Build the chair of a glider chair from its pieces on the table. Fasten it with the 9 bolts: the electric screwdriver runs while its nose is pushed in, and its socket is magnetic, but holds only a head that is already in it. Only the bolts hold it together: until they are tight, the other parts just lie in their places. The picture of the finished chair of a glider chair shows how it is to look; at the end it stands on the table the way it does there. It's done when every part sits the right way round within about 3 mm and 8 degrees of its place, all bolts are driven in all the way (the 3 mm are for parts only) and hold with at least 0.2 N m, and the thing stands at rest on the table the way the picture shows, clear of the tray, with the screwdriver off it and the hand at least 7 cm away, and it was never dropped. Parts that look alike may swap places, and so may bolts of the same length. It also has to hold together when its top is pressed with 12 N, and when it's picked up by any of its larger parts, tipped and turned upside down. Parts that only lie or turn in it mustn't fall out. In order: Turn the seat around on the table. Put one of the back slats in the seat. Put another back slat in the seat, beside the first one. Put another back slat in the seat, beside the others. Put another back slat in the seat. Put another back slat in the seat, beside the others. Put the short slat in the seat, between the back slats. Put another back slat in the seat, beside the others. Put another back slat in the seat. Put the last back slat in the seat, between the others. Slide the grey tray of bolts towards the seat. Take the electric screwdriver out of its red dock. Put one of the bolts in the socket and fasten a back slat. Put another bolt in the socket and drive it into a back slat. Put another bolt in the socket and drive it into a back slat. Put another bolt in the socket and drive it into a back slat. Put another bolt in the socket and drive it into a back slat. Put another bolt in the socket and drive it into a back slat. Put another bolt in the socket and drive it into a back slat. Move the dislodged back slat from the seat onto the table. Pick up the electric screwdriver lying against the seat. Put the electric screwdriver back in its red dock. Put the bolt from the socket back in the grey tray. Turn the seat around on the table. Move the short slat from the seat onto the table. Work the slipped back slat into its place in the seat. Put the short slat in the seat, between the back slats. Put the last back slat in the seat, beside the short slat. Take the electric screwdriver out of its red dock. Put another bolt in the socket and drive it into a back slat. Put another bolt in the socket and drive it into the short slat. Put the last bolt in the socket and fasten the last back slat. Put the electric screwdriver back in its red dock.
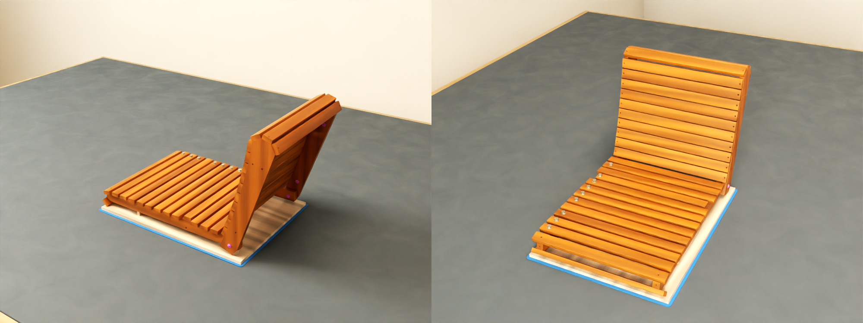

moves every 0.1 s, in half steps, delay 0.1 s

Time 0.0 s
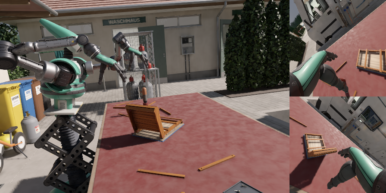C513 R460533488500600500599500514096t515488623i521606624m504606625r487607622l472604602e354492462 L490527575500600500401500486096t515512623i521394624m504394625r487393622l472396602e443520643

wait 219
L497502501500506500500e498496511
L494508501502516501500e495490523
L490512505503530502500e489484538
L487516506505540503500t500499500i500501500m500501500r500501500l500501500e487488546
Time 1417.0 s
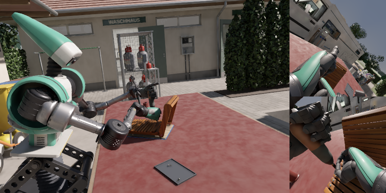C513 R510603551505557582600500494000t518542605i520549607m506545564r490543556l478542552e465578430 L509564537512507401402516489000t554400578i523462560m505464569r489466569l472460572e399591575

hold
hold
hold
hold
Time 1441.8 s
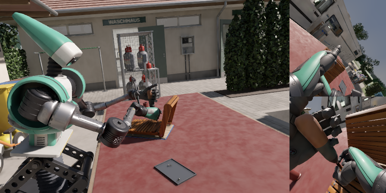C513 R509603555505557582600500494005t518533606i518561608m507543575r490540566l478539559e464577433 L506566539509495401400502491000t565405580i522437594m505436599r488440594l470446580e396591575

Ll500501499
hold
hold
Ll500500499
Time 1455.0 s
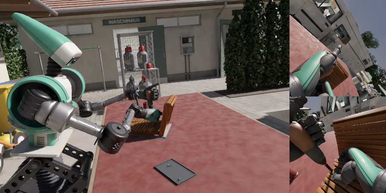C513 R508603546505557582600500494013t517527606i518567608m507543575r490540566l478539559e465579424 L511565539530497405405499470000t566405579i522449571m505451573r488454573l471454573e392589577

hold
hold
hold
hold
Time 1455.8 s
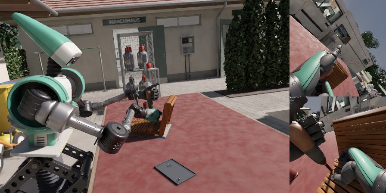C513 R508603546505557582600500494013t517527606i518567608m507543575r490540566l478539559e465579424 L511565539530497405405499470000t566405579i522449571m505451573r488454573l471454573e392589577

Ll500501499
hold
hold
Lr500500497
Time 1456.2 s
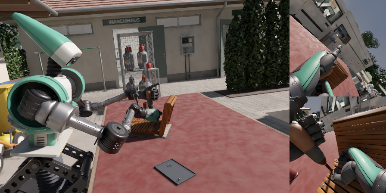C513 R508603546505557582600500494013t517527606i518567608m507543575r490540566l478539559e465579424 L511565539530497405405499470000t566405579i522449570m505451573r488454572l471455572e392589577

Li500500498
Ll500500499
Li500500498m500500497
Li500500498
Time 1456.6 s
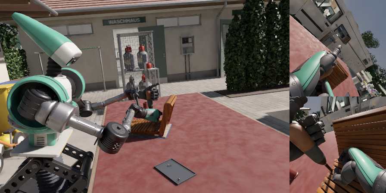C513 R508603546505557582600500494013t517527606i518567608m507543575r490540566l478539559e465579424 L511565539530498405405499470000t566405579i522448569m505451572r488454572l471455572e392589577

hold
Li500500498
hold
Li500500498
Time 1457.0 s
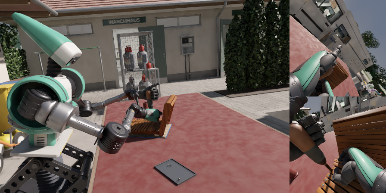C513 R508603546505557582600500494013t517527606i518567608m507543575r490540566l478539559e465579424 L511565539530498405405499470000t566405579i522448568m505451572r488454572l471455572e392589577

hold
Li501500498
Ll500501499
Li500500498
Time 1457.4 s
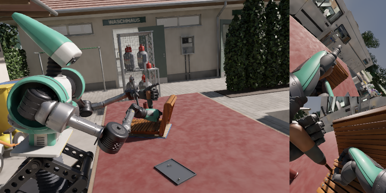C513 R508603546505557582600500494013t517527606i518567608m507543575r490540566l478539559e465579424 L511565539530498405405499470000t566405579i523448567m505451572r488454572l471455572e392589577

Li500500498
Li500500498m500500497
Li500500498
Li500500498
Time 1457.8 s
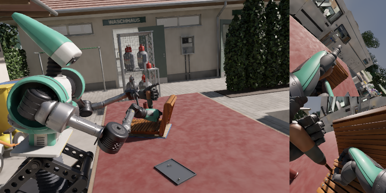C513 R508603546505557582600500494013t517527606i518567608m507543575r490540566l478539559e465579424 L511565539530498405405499470000t566405579i523448565m505451572r488454572l471455572e392589578

Li500500498
Li500500498l500500499
hold
Li500500498
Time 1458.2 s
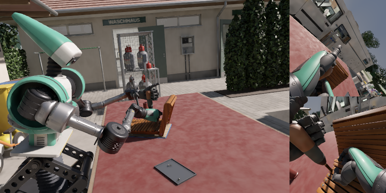C513 R508603546505557582600500494013t517527606i518567608m507543575r490540566l478539559e465579424 L511565539530498405405499470000t566405579i523448565m505451572r488454572l471455572e392589578

hold
Li500500498
hold
Li500500497
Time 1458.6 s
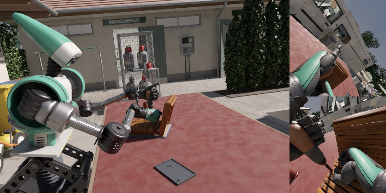C513 R508603546505557582600500494013t517527606i518567608m507543575r490540566l478539559e465579424 L511565539530498405405499470000t566405579i523448564m505451571r488454572l471455572e392589578

hold
hold
hold
hold
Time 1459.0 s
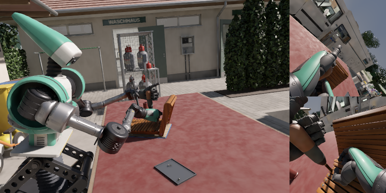C513 R508603546505557582600500494013t517527606i518567608m507543575r490540566l478539559e465579424 L511565539530498405405499470000t566405579i523448563m505451571r488454572l471455571e392589578

hold
Li500500497
hold
hold
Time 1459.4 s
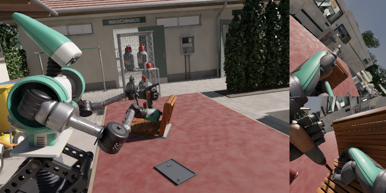C513 R508603546505557582600500494013t517527606i518567608m507543575r490540566l478539559e465579424 L511565539530498405405499470000t566405579i523449563m505451571r488454572l471455571e392589578

Lm500500497
hold
Lr500500498
hold
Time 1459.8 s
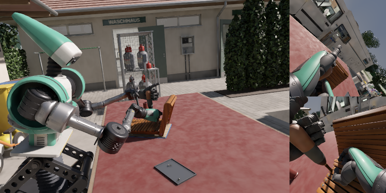C513 R508603546505557582600500494013t517527606i518567608m507543575r490540566l478539559e465579424 L511565539530498405405499470000t566405579i523449563m505451571r488454572l471455571e392589578

hold
hold
Ll500500499
hold
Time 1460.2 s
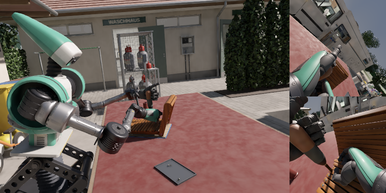C513 R508603546505557582600500494013t517527606i518567608m507543575r490540566l478539559e465579424 L511565539530498405405499470000t566405579i523449563m505451571r488454572l471455571e392589578

hold
hold
Li500500497m500500497
Lr500500498
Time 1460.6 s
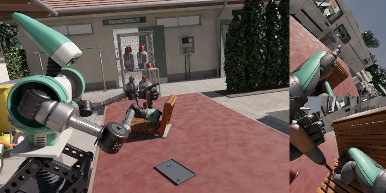C513 R508603546505557582600500494013t517527606i518567608m507543575r490540566l478539559e465579424 L511565539530498405405499470000t566405579i523449562m505450570r488454571l471455571e392589578

hold
Lm500500497r500500498l500500499
hold
hold
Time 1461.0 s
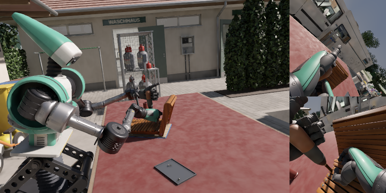C513 R508603546505557582600500494013t517527606i518567608m507543575r490540566l478539559e465579424 L511565539530498405405499470000t566405579i523450562m505450569r488454571l471455571e392589578

hold
Lm500500497r500500498
Li501500497
Ll500500499
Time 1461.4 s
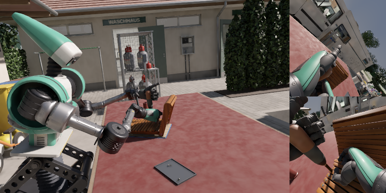C513 R508603546505557582600500494013t517527606i518567608m507543575r490540566l478539559e465579424 L511565539530498405405499470000t566405579i523450561m505450568r488454571l471455571e392589578

hold
Lm500500497
Lr500500498
hold
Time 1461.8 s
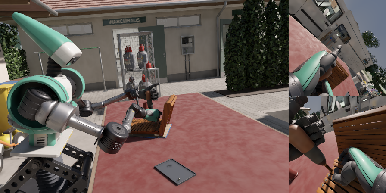C513 R508603546505557582600500494013t517527606i518567608m507543575r490540566l478539559e465579424 L511565539530498405405499470000t566405579i523451561m505449567r488454571l471455570e392589578

Lm500500498
L499506490496498499500m500500497
Li500499497r500500498l500500499
hold
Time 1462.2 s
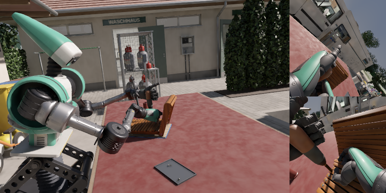C513 R508603546505557582600500494013t517527606i518567608m507543575r490540566l478539559e465579424 L511565539530498405405499470000t566405579i523451560m505449565r488454570l471455570e392589578

Lm500500497
Lr500500498
hold
Li500500497
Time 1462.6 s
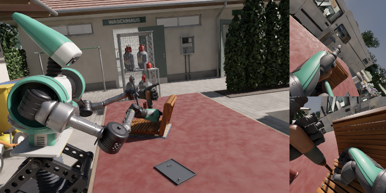C513 R508603546505557582600500494013t517527606i518567608m507543575r490540566l478539559e465579424 L511565539530498405405499470000t566405579i523451560m505450564r488454570l471455570e392589578

Lm500500497l500500499
hold
Lr500500498
hold
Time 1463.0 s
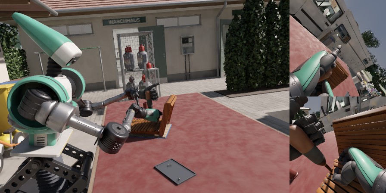C513 R508603546505557582600500494013t517527606i518567608m507543575r490540566l478539559e465579424 L511565539530498405405499470000t566405579i523452559m505450563r488454570l471455569e392588578

Lm500500497l500500499
hold
Li500499497r500500498
Ll500500499
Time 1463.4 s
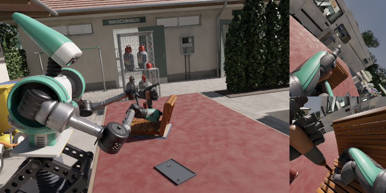C513 R508603546505557582600500494013t517527606i518567608m507543575r490540566l478539559e465579424 L511565539530498405405499470000t566405579i523452559m505450562r488454570l471455569e392588578

Lm500500497
Li500499497
Lr500500498l500500499
hold
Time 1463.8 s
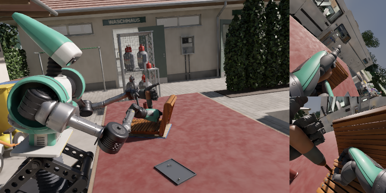C513 R508603546505557582600500494013t517527606i518567608m507543575r490540566l478539559e465579424 L511565539530498405405499470000t566405579i523452558m505451562r488454569l471455568e392588578

hold
Lr500500498l500500499
Lm500500497
Li500499497r500500498
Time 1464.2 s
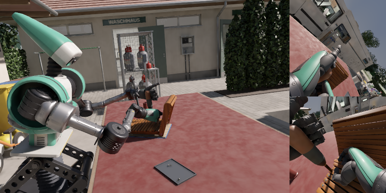C513 R508603546505557582600500494013t517527606i518567608m507543575r490540566l478539559e465579424 L511565539530498405404499470000t566405579i523452558m505451562r488454569l471455568e392588578

Ll500500499
Lr500500498
Lm500499497r500500498
Ll500500499
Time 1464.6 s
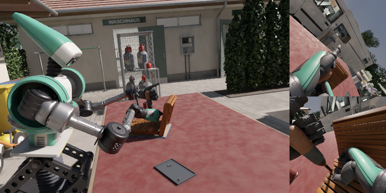C513 R508603546505557582600500494013t517527606i518567608m507543575r490540566l478539559e465579424 L512565539529498404404499471000t566405579i523453557m505451561r488454568l471455567e392588578

hold
Lr500500498
hold
Lr500500498
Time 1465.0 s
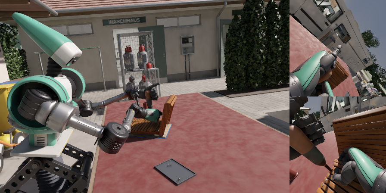C513 R508603546505557582600500494013t517527606i518567608m507543575r490540566l478539559e465579424 L512565539529498404404499471000t566405579i523453556m505452560r488454568l471455567e392588578

Lm500499497
Lr500500498l500500499
hold
Lr500500498
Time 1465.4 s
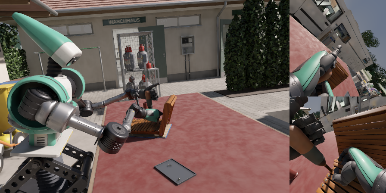C513 R508603546505557582600500494013t517527606i518567608m507543575r490540566l478539559e465579424 L512565539529498404404499471000t566405579i523453556m505452560r488453567l471455567e392588578

hold
hold
hold
hold
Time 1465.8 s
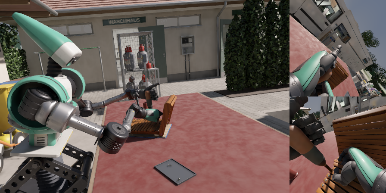C513 R508603546505557582600500494013t517527606i518567608m507543575r490540566l478539559e465579424 L512565539529498404404499471000t566405579i523453556m505452560r488453567l471454567e392589578

Lr500500498
hold
hold
Lm500499497r500500498l500500499
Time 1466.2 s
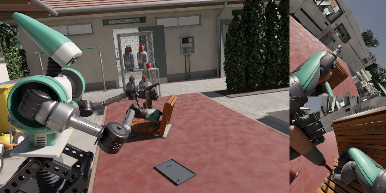C513 R508603546505557582600500494013t517527606i518567608m507543575r490540566l478539559e465579424 L512565539529498404404499471000t566405579i523453556m505452560r488453567l471454567e392589578

hold
Lr500500498
Lr500500498
hold
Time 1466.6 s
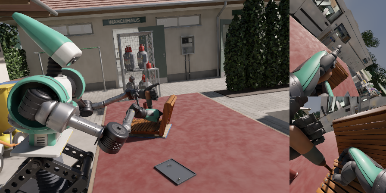C513 R508603546505557582600500494013t517527606i518567608m507543575r490540566l478539559e465579424 L512565539529498404404499471000t566405579i523453556m505452560r488452566l471454566e392589578

Lr500500498
hold
Lr500500498
hold
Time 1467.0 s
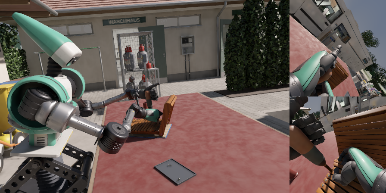C513 R508603546505557582600500494013t517527606i518567608m507543575r490540566l478539559e465579424 L512565539529498404404499471000t566405579i523453556m505452560r488452565l471454566e392589578

Lr500500498
hold
Lr500500498
hold
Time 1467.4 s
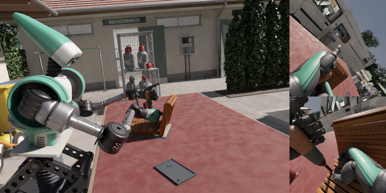C513 R508603546505557582600500494013t517527606i518567608m507543575r490540566l478539559e465579424 L512565539529498404404499471000t566405579i523453556m505452559r488451564l471454566e392589578

Lr500500498l500500499
hold
Lr500500498
Lm500499497
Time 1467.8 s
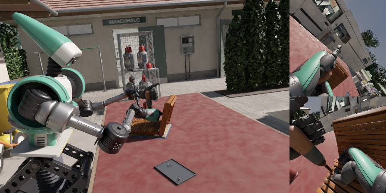C513 R508603546505557582600500494013t517527606i518567608m507543575r490540566l478539559e465579424 L512565539529498404404499471000t566405579i523453556m505452559r488451563l471454566e392589578

hold
Lr500500498
Ll500500499
hold
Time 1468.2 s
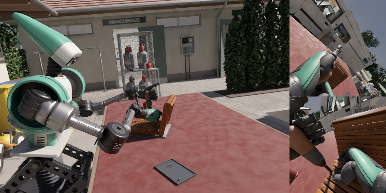C513 R508603546505557582600500494013t517527606i518567608m507543575r490540566l478539559e465579424 L511565539529498404404499471000t566405579i523453556m505452559r488451562l471454566e392588578

Lr499500498
hold
Lm501499497
Lr500500498
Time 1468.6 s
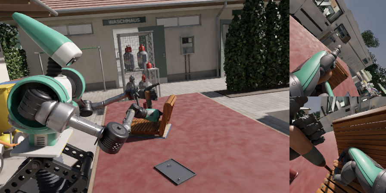C513 R508603546505557582600500494013t517527606i518567608m507543575r490540566l478539559e465579424 L511565539529498404404499471000t566405579i523453556m505452559r487452561l471454565e392588578

hold
Lm500499497r500500498
hold
Lr500500498
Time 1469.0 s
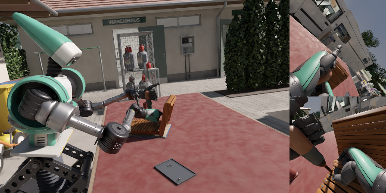C513 R508603546505557582600500494013t517527606i518567608m507543575r490540566l478539559e465579424 L512565539529498404404499471000t566405579i523453556m505452559r487452561l471454565e392589578

hold
Lm500499497r500500498l500500499
hold
hold
